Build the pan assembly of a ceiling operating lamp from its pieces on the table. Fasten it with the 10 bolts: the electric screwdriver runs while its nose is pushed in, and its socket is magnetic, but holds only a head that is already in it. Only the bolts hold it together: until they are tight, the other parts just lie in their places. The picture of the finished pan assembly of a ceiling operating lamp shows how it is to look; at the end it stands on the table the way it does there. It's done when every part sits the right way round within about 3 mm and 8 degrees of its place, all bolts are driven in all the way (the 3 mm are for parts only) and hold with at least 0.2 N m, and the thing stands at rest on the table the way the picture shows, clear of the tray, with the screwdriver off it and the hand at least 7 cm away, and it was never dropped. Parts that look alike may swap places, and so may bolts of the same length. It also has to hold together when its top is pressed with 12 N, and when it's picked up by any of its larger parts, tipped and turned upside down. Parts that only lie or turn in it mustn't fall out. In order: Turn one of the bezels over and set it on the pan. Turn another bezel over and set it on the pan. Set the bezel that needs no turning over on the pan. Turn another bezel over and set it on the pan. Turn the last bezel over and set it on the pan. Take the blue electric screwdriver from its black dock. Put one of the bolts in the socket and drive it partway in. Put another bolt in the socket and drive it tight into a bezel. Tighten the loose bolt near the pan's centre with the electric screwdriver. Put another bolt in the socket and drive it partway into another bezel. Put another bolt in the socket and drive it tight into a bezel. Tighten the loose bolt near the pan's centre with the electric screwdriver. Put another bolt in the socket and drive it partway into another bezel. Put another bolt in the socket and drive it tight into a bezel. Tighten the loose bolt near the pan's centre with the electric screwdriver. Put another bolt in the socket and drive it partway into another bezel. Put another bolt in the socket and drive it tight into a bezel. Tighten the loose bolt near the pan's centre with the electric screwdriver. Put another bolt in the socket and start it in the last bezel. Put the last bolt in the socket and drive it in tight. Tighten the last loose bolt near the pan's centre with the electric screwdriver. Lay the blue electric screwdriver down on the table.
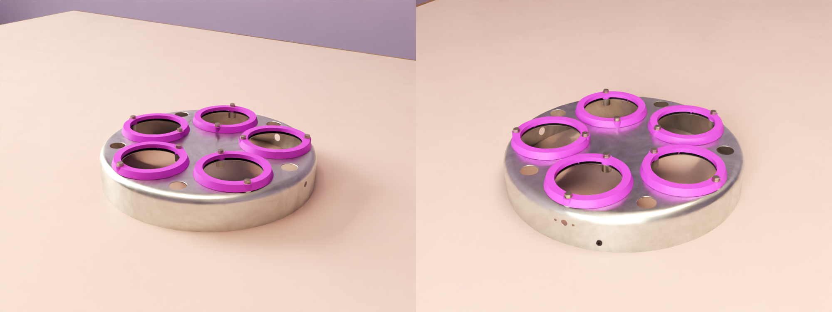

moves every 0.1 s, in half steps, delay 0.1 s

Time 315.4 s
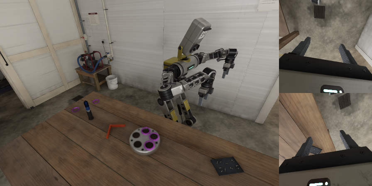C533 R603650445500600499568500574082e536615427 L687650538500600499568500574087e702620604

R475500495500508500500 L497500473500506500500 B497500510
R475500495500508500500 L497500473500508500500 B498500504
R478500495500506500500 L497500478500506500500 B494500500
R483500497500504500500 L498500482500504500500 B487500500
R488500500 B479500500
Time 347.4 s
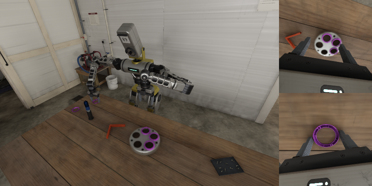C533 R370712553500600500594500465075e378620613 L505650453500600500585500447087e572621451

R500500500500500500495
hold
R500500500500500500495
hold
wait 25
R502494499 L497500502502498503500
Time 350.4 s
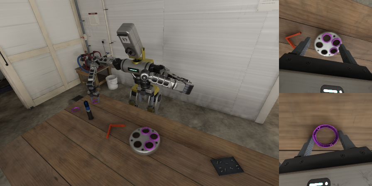C533 R370712553500600500594500465074e378620614 L505650453500600500585500447087e572621451

R502474499 L484498508508490512500
R503450498 L468494514516480521500
R508426495498502497500 L452492522525470531500
R517414486495502492500e519492528 L440488525531462537500
R533416471492502484500 L435484526538460540500
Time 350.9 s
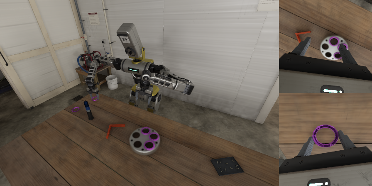C533 R372697551502600498593497464074e382617619 L495649457477596515591526468087e574623452

R549424454486502475500 L434480524542460539500
R563436439482504469500 L435480526547462536500
R570446432480506465500 L435480526549464535500
R573450428480506463500 L435482526552468533500e515512512
R573448428480504463500 L437480525554470531500
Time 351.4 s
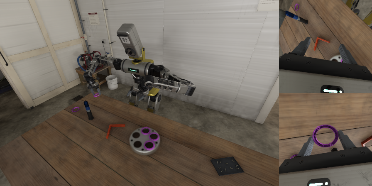C533 R388681536529594482587467464074e380618616 L478643464441571538580558517087e578627455

R573446428479504464500 L439480523557474529500
R575446429480504463500 L440478525559478528500
R574446427479504461500 L440476522561480527500
R572448427479506461500 L444476520562484526500
R571448430480504463500 L447478518561488524500
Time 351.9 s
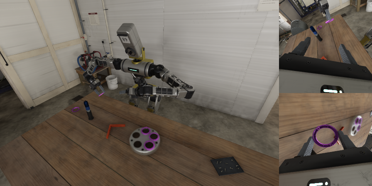C533 R408666516557574465568433470074e375620608 L462637470419528551558551564087e576636455

R571448430480504463500 L453480516555492521500
R571448430482504462500e481506453 L464484511540496517500
R572446431482504462500 L478490507525498510500e480544506
R571444430480504463500e483514442 L492494503512500504500
R569444431482502462500 L498500501
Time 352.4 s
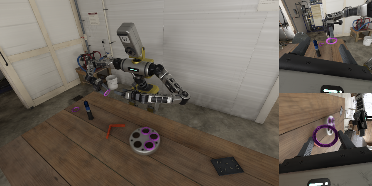C533 R427652497576544453540410481074e370624594 L454634473415500553550534580087e571647456

R568442432482502462500
R565446436482502462500e495548434
R560448439481502464500e505568435
R553452446484502468500e513576439
R540462459488502474500
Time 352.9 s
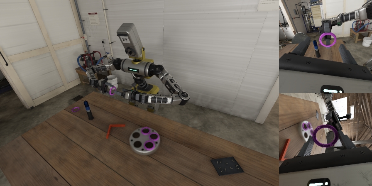C533 R444637481585509448508400496074e369637576 L454634473415500553550534580087e570647456

R526476474492502484500e512546468
R511488488
R503496498498500497500
R500498500
hold
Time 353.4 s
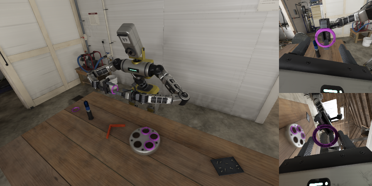C533 R447634477585500447500400500074e371643572 L454634473415500553550534580087e570647456

hold
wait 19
L495500503500500500503
L485500510499500503500
L475500514499500503495
L472502516498500501500
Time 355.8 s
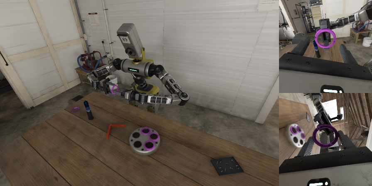C533 R447634477585500447500400500074e371643572 L452634474415499553549535580090e568649455

L472500516498498501496
L477500515
L485500510499500503500
hold
hold
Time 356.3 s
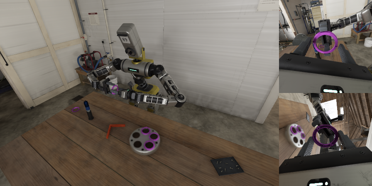C533 R447634477585500447500400500074e371643572 L446634478415498553549536579082e563650454

L500500500
L500500500500500500495
hold
hold
L500502500500500500495
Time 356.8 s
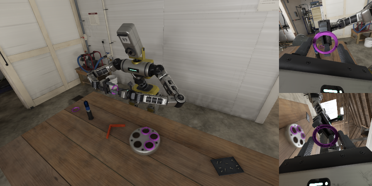C533 R447634477585500447500400500074e371643572 L446634478415498553549537579077e563650454

hold
L500500500499500498495
hold
hold
hold
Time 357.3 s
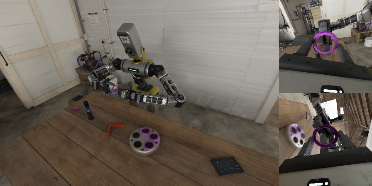C533 R447634477585500447500400500074e371643572 L446634478415499553549537579074e563650453

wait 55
R500500500500500500514
R500500500500500500513
hold
hold
hold
R488500508
R469502518e503506529
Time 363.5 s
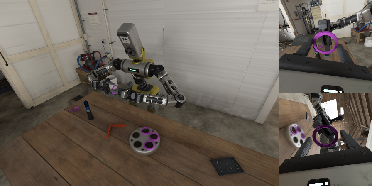C533 R447634477585500447500400500087e371643572 L446634478415499553549537579074e563650453

R447508532505500504500e505508552
R430518543508500509503e504502564
R422532549515500519500 L503512493493500497500
R419546548521500529495 L507526486480500492500
R419554548525500534500 L517544475464502485500
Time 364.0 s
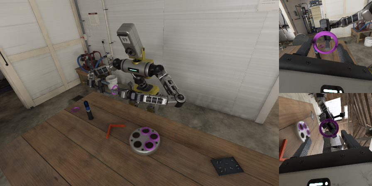C533 R430639487584513447510401492090e371639588 L446635477415502553549539578074e564648453

R418560549527500535500 L524562467450504478500
R417560552527502535500 L527574458439510473500
R418558554527502535500 L530580451434514469500
R420560553526502536500 L535582448433520467500
R419562551527502537503 L539584446435524466500
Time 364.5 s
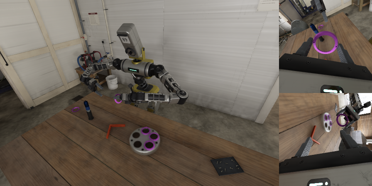C533 R408654501573550454539414468085e372629599 L453653466425546547566559547074e565638450

R416562550527502537500 L539582446438528464500e477472484
R411560551527502535495 L540580448441530462500
R413558550526504536500 L541576446443534461500
R415556549526504536500 L543576448446538459500
R412554541527504537500 L545574444453540457500
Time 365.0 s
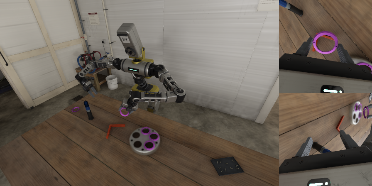C533 R386670515550580468563441449082e373625603 L464675452459587526589544493074e557633446

R407554533527504537500 L545572442457538456500
R404552518524504537500 L545568434468534461500
R401548503523504535504 L545564430475528469500
R403546487522504533500 L543558431483520478500e492500498
R405548479521504532500 L540550438491510487500
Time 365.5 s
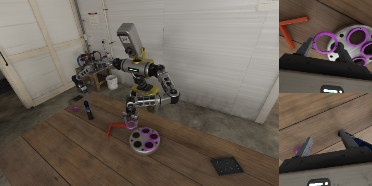C533 R360684521520597488574477437086e371631594 L476693435496600503590505456074e550633444

R407548482516502528500 L532534450497504495500
R406546492511502521500 L525524465
R408546503507502514500 L514512481
R413546509504500509504 L504504492
R431538512
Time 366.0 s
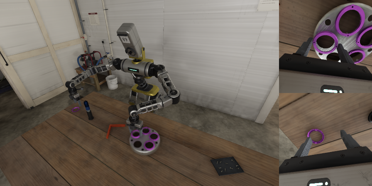C533 R335696519501600500574499433086e370637581 L483700425500600500588500453074e551634445

R452526510
R473514503498500501497
hold
hold
hold
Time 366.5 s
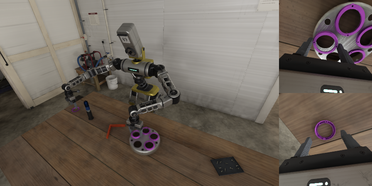C533 R326701521500600500575500433087e370638578 L483700425500600500588500453074e551634445

hold
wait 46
L500504500
L501510502
L501514504
L501514504
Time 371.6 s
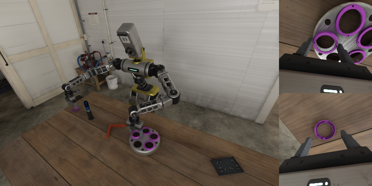C533 R326701521500600500575500433087e370638578 L483702425500600500588500453074e551635445

L501510502
hold
hold
hold
hold
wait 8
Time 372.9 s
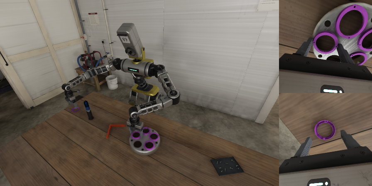C533 R326701521500600500575500433087e370638578 L483703425500600500588500453074e551636445

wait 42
L500500500501500502514
L500500500501500502508
hold
hold
R500502500500500500503
R500518500 L498490501
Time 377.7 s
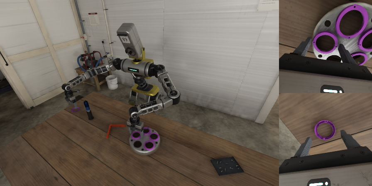C533 R326701521500600500575500433087e370638578 L483703425499600501588501453082e552636445

R500534500501500502495 L498476501
R499540503 L497462499
R499536503500500500495 L500454500
R501530502 L500460500
R501522502 L500472500
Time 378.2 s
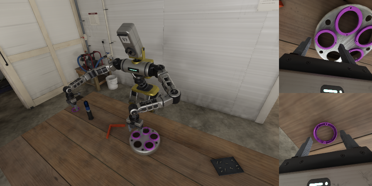C533 R326710522500600500575500433084e371642577 L483695425499600500588501453082e552632444

R500512500 L501486502
hold
L500500500
R500500500500500500495
hold
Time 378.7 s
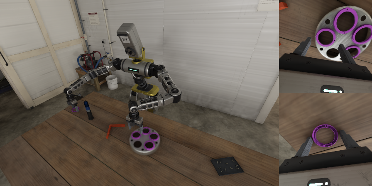C533 R326712522500600500575500433083e371643576 L483692425499600501588501453082e553632444

R500500500500500500495
hold
R500500500500500500495
hold
R500500500500500500495
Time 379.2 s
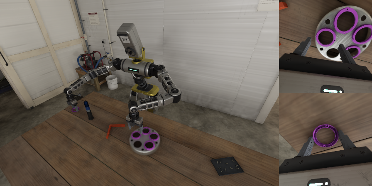C533 R326712522500600500575500433074e371643576 L483692425499600501588501453082e553632444

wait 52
R500498500 L498498501
R498480501e494484506 L492486513505500508500
R498458501 L483470528513500520500
R507430500499502498500 L470452546520500535500e537492509
R521412498497504495500 L460438560528500546504
R542412499494510487500 L456428567532500553500
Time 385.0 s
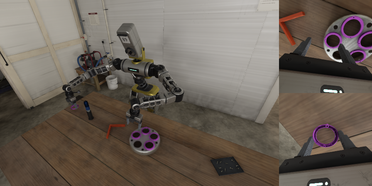C533 R328698521501600499574499432074e370636580 L477683434476596514585528455086e559631446

R565424500490514481500 L455424570535500554500
R584440497488518474500 L455420570535500554500
R596454497487522470500 L458418571535500554500
R605460496488524467500 L460416570535500554500
R607460495487524466500 L460412567533500555500
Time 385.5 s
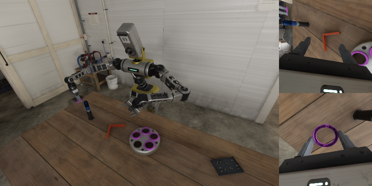C533 R350683521521597487558476422074e370631593 L465661453436565541559576472086e570634451

R604460491489524464500 L460412562533500555500e520518516
R602460488490524463500 L460414562535500554500
R602456484491522461500 L464418557534500552500
R603454478491522461500 L469426554532500548500
R599452469493522459500 L477442541524500537500
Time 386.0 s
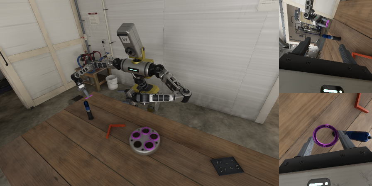C533 R377671517547584471529455416074e373626602 L456639469416514553516599500086e572642455

R597452462495522460500 L485460529516500525500
R594452457495520460500 L493478514509500513500
R592452454496518457500 L499494506503500505500
R587454450496516457500
R583456448499516458500
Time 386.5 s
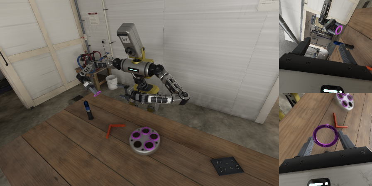C533 R402658506567561458496447415074e372628600 L454634473415500553505600507086e570646456

R584456445500514460500e492522469
R586456446499512458500
R585454444499512458500
R584454445501510458500
R582454446503508457500
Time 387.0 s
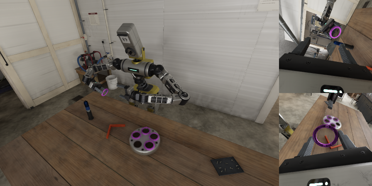C533 R425646491580533450467455417074e371636590 L454634473415500553505600507086e570647456

R583454448503508457500
R579454448501506458500
R571456451501504461500
R554468462502502470500
R538480475501502480500
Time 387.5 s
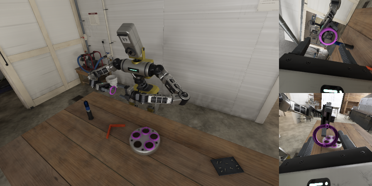C533 R444635479585504448451472418074e373647574 L454634473415500553505600507086e570647456

R518488488500502488500
R507496496499500496500
hold
hold
hold
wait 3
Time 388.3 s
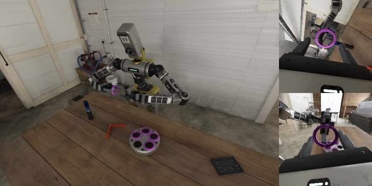C533 R447634477585500447449474418074e373649571 L454634473415500553505600507086e570647456

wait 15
L500500500500500500503
L491500504
L481500510501502502495
L475500514
L474500515501502502500
L475500514501502502500
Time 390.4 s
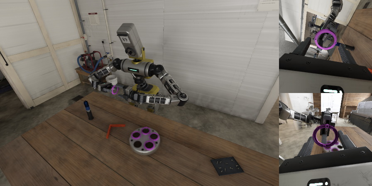C533 R447634477585500447449474418074e373649571 L450634475416499554504600508084e566649454

L479500511501504502500
L487500509
L495500503502500499503
hold
L500500500
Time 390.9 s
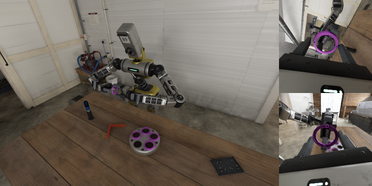C533 R447634477585500447449474418074e373649571 L446634477417498555504600509087e562650453

L500500500498500501495
hold
L500500500500500500495
hold
L500500500500500500495
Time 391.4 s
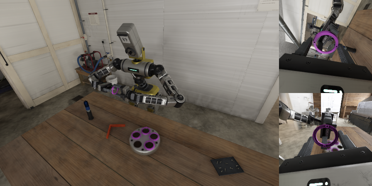C533 R447634477585500447449474418074e373649571 L446634477417498555503600509077e562650453

hold
L500498500500500500495
hold
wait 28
R500502500501500502514
R500502500501500502513
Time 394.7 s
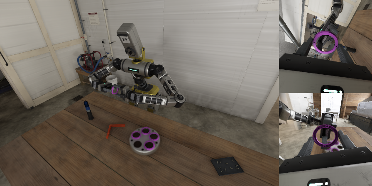C533 R447634477585500447449474418074e373649571 L446634477417498555504600509074e562650453

hold
hold
R498500501
R483500511
R465500520498500501500e494490535
R441508527495500515503
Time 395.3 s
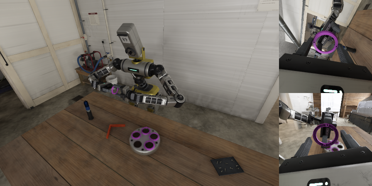C533 R445634478585501447449474418087e373647575 L446634477417498555503600509074e562650453

R422516527490498533494 L500502500501500497500
R418522518485494553495 L505514489501500487500
R426526508483488569500 L513532477501500473500
R429530501483484576495 L522552457504496455500
R429532501483478576500 L529568443506492436500
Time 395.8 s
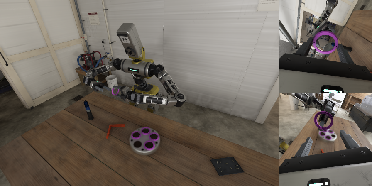C533 R425639483581531450471447420083e370637579 L448638474417509555517598510074e565644452

R428532504484472575495 L535578429507488426500
R428532504488468573500 L539582424506482425500
R427530502491464570496 L540582423503476424500
R427528502495460568500 L542582425498472425500
R426526503499454568497e499468455 L543580424496468428500
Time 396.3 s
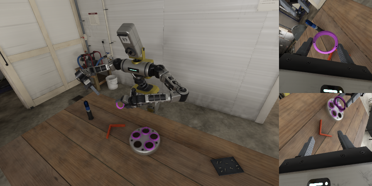C533 R406647484558574464535439429071e368631570 L458659455432559544572566522074e564630448

R424524504502450565495 L545578423494464430500
R424522504506448561496 L547574422491460432500
R424522504511446557496 L547574422486456435500
R430518503515448552500 L548574420482456440500
R440514503517454544500e506472465 L548574420478456445500e452488486
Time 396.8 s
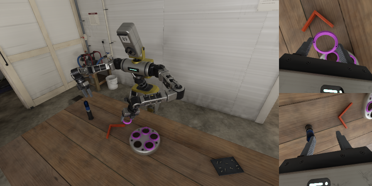C533 R385653485520597488588477458062e369624558 L470680434470593520585517549074e554625444

R456512502514464532500 L547568419480462455500
R471508503510476519500e502480489 L544560418482472466500
R487504502507488510500 L544552421487482480500
R497502499502496503503 L540546426491490489500
L532536443
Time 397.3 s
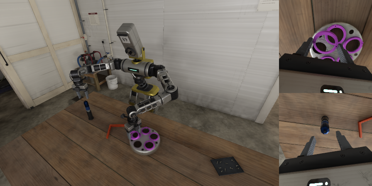C533 R376655486500600500598500479062e370620555 L482696412499600501572500570074e546626442

R500500500500500500496 L518524462
R500500500 L507512481500500500500
L501504494
L500500500
hold
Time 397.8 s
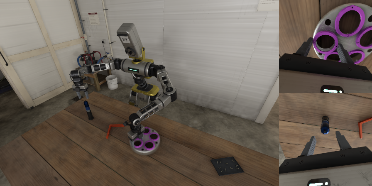C533 R376655486500600500598500480060e370620555 L486700405500600500571500570074e545628442

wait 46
L500504500
L500512500
L500516500
L500514500502500499500
L499508498
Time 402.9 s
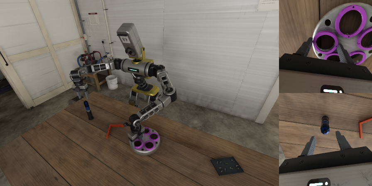C533 R376655486500600500598500479060e370620555 L486703405500600500571500570074e544629442

hold
L500500500
hold
L500500500
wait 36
L500500500500500500514
